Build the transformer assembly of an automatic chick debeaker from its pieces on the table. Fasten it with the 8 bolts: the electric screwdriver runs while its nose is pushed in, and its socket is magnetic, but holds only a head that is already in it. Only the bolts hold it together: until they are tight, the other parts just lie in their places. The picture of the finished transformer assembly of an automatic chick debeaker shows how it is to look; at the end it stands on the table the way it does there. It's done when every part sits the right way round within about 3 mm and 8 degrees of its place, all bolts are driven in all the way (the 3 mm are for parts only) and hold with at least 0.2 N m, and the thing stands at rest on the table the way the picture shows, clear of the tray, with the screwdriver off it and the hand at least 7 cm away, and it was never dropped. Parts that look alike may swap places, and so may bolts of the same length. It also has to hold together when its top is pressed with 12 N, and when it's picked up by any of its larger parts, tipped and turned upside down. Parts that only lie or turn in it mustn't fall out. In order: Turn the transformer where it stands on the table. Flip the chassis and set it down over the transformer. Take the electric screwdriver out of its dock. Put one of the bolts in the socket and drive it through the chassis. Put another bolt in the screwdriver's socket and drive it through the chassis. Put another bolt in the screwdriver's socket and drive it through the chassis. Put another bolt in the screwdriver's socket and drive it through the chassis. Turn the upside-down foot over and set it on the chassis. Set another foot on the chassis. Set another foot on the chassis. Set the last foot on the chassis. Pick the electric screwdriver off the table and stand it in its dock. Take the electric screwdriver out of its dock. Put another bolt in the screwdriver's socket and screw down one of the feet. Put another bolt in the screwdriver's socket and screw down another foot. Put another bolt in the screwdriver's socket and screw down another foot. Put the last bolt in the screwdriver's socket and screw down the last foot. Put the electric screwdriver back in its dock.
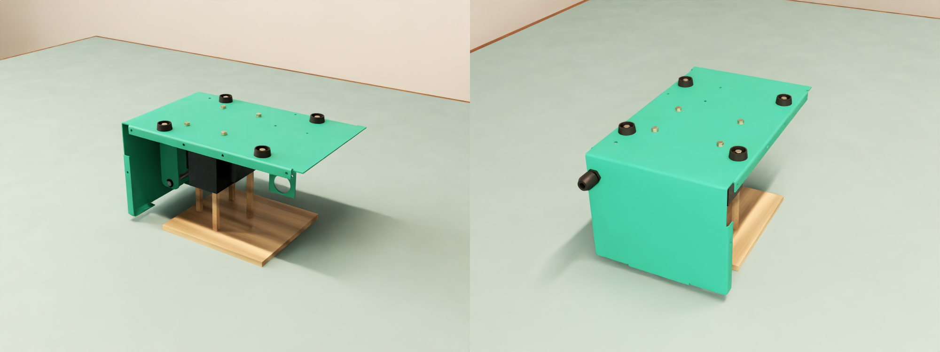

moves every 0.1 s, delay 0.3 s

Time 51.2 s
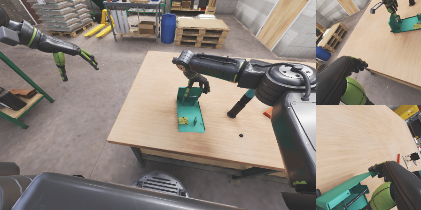C551 R552608359504598479591506541096t515487623i523608623m504607625r488607622l472605602e579546302 L425565343500600500425500434096t515512623i521394624m504394625r487393622l472399604e373548269 E509551

R490491502508511500500m501497500
R492492502508509500500i497497501
R493493502506507500500m501496501
R494494501505506501500i496498500
R495495500504504501500m502496501
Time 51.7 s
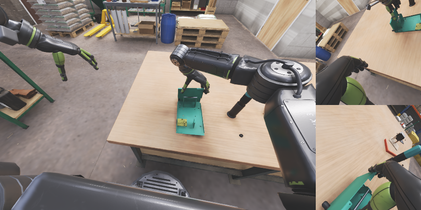C551 R548603359501600491599500512096t515488623i522606624m503609625r488607622l472605602e573545303 L425564343501600500425501434096t515512623i521394624m504394625r487393622l472399604e373548270 E509550

R497496500503502500500
Ri497501499
Ri497503499
hold
Ri496504499m502500500
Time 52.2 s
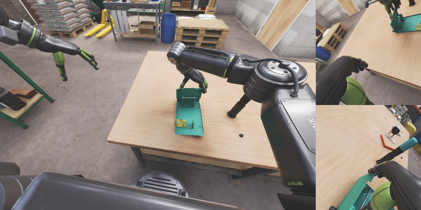C551 R545601360500600499600500502096t515488623i521602625m503605626r488607622l472605602e571545304 L425564343501600500425501434096t515512623i521394624m504394625r487393622l472399604e373548270 E509550

hold
Rt500501501i497500500r500499500l500499501
Rt500505502i500495501m501500500r500495500l500496502
Rr500495500l500497502
Rt500506502i500498501m501498500r500495500l500497502
Rt500517503i499493502m501494500r500497500l500498501
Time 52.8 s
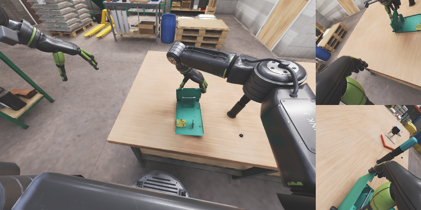C551 R545601360500600499600500502096t515488623i521604625m503606625r488606622l472604603e571545304 L425564343501600500425501434096t515512623i521394624m504394625r487393622l472399604e373548270 E509550

Rt500532503i499485503m502489501l500498501
R500499499500500500500t501540500i499479503m502486501
Rt502532498i499482502
hold
Rt500473498i498503496m501488499r500490500l500494503
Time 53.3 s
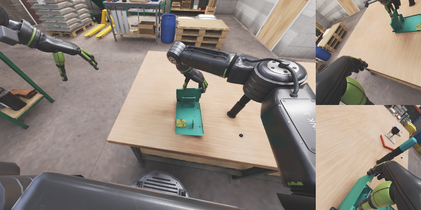C551 R546600360500600500600500502069t515514628i522594627m502604625r488600622l472599605e571544304 L425564343501600500425501434096t515512623i521394624m504394625r487393622l472399604e373548270 E509550

R501498498t501452496i498517495m501499499r499500500l500501500
Rt501447493i498520495m501501499r500502500
Rt500476496i497519496m501502499
Rt500494498i498508498m501503499l500502499
Rt500508502i500499501m500502500r500501500
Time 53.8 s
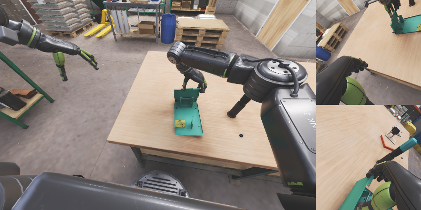C551 R546600360500600500600500502078t515502625i522593625m503596626r487596622l472597606e571544304 L425564343501600500425501434096t515512623i521394624m504394625r487393622l472399604e373548270 E509550

Rt500507502i501495502m500502500
R501500499t500505502i501494503
Ri501497501
hold
hold
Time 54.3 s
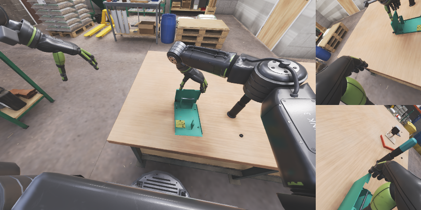C551 R546600360500600499600500502093t515492624i520602624m504599625r488600622l473599605e572544304 L425564343501600500425501434096t515512623i521394624m504394625r487393622l472399604e374548270 E509550

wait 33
R499498495501501500500
R498497491501503500500e500494499
R497497488500504500500e499490499
R496498486500504500500e498489499
R496500487500503500500
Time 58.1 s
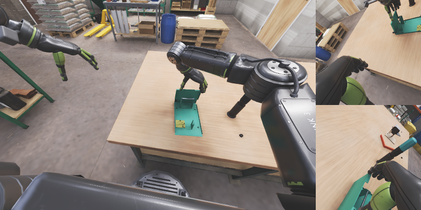C551 R545600360500600500600500501090t515494625i521600625m504599625r488600622l473599605e572544304 L425564343501600500425501434096t515512623i521394624m504394625r487393622l472399604e373548270 E509550

R497502489499502500500e498496500
hold
R500499498500501500500
hold
hold
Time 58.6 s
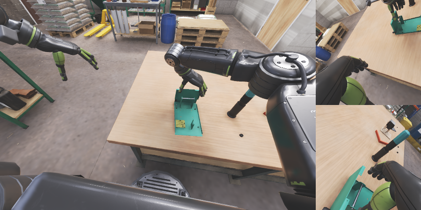C551 R543600354501600500600499495090t515494625i521600625m504599625r488600622l473599605e572540303 L425564344501600500425501434096t515512623i521394624m504394625r487393622l472399604e374548270 E509550

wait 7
R501500498
R501502498
R501505499e497498500
R501511499e494497500
R501516499
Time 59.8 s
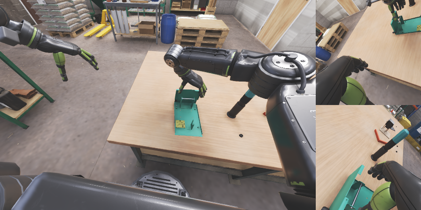C551 R543601353501600500600499494090t515494625i521600625m504599625r488600622l473599605e572540303 L425564343501600500425501434096t515512623i521394624m504394625r487393622l472399604e373548270 E509550

R500519499500501500500
R501521499
R501521499
R501519499
R500515499
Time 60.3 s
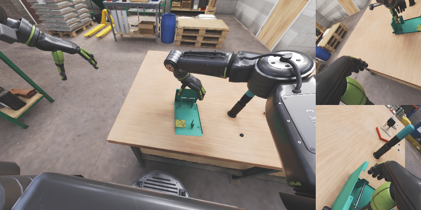C551 R543607353501600500600499494090t515494625i521600625m504599625r488600622l473599605e570541304 L425563343501600500425501434096t515512623i521394624m504394625r487393622l472399604e374548270 E509550

R501512499
R501507499
R501504499e496500501
R501502500
hold
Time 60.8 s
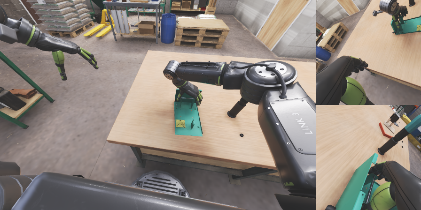C551 R543617354501600500600499493090t515494625i521600625m504599625r488600622l473599605e569547304 L425563343501600500425501434096t515512623i521394624m504394625r487393622l472399604e374548270 E509550

hold
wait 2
Rt500504500i500494501m500494501r500496500l500496502
Rr500495500
Ri500494500l500496502
Rt500503500i500497500m500496500r500495500l500496502
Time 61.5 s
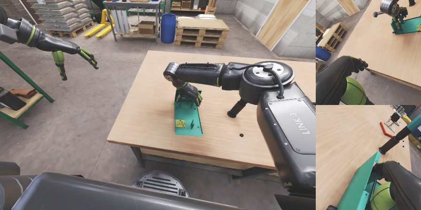C551 R543618354501600500600499493089t515495625i521599625m504599625r488600622l473599605e569547305 L425563343501600500425501434096t515512623i521394624m504394625r487393622l472399604e374548270 E509550

Rt500503500i500497500m500496500r500495500l500496502
Rt500503500i500496500m500496500r500495500l500496502
Rt500503500m500495500r500495500l500496501
Rt500503500i500496500m500495500r500495500l500495501
Rt499503500i500496500m500495500r500495500l500495500
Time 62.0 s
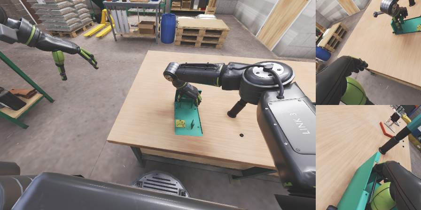C551 R543618354501600500600499493075t515501625i521591626m504590626r488591622l473592608e569547305 L425563343501600500425501434096t515512623i521394624m504394625r487393622l472399604e374548270 E509550

Rt499498500i500496500m500500499r500495500l500495500
Rt500504500i500498500m500498499l500499500
Rt501521499i500491500m500494499
Rt502538495i499483499m500490499
Rt502541493i499478498m500487498
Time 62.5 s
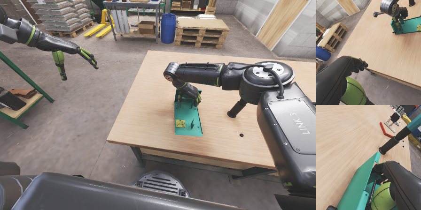C551 R543618354501600500600499493070t515502625i521587626m504587625r488584622l473584609e569547305 L425563343501600500425501434096t515512623i521394624m504394625r487393622l472399604e374548270 E509550

Rt503541492i499475497m500484498r500498500l500498500
Rt503540491m500483497r500497500l500496500
hold
R501497498
R501495498t503540490i500473496m500481497r500496500l499497500
R501491499i500473495r500495500l499496500
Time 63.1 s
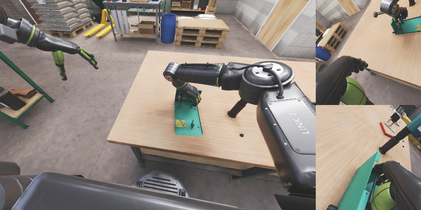C551 R543618354501600500600499493060t516510625i521585626m504586625r488581622l473582609e569547305 L425563343501600500425501434096t515512623i521394624m504394625r487393622l472399604e374548270 E509550

R501486499t502539489
R500477499i500474495
R500470499
R498465499500501501500
R495463499500502502500t501540489
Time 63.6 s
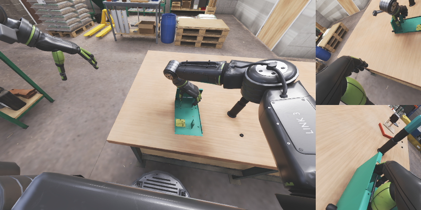C551 R543615353501600500600499493057t516512625i521583625m504583626r488575622l472577609e569545304 L425563343501600500425501434096t515512623i521394624m504394625r487393622l472399604e374548270 E509550

R489464500500504504500
R484469501500506507500e488484499
R481477502501508510500e488484499
R480484502502508512500
R481492502502507515500e500498500
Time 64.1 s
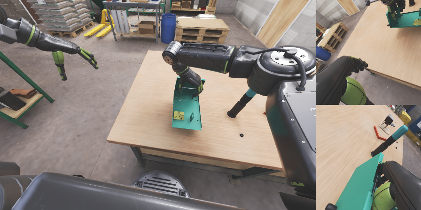C551 R539598354497600501599504489057t516512625i521583625m504583626r488575622l472577609e569537303 L425563343501600500425501434096t515512623i521394624m504394625r487393622l472399604e373548270 E509550

R484497501503507516500
R487498501504506517500
R488498500504505518500
R489498500504504517500
R489499500505503517500
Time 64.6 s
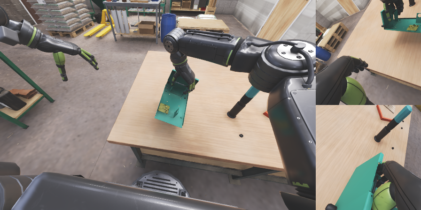C551 R528594356472596508593529476057t516512624i521583625m504584626r488575622l472577609e568534303 L425564343501600500425501434096t515512623i521394624m504394625r487393622l472399604e374548270 E509550

R491500500505503518500
R492501500505503518500e523509494
R492502500505503518500
R492501500506502518500
R493502499506502518500
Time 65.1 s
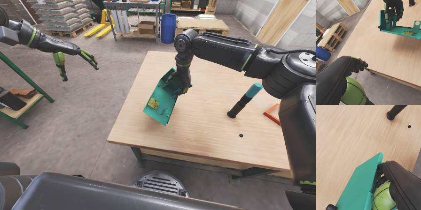C551 R520594357445581520577559474057t515512624i522583625m504584626r488575622l472577609e580538301 L425564343501600500425501434096t515512623i521394624m504394625r487393622l472399604e373548270 E509550

R493503499506502518500
R493504500506502518500t504539490m501481496
R494505500506501518500
R494507499506501517500t505539490m500481496
R494507499507501517500e516522490
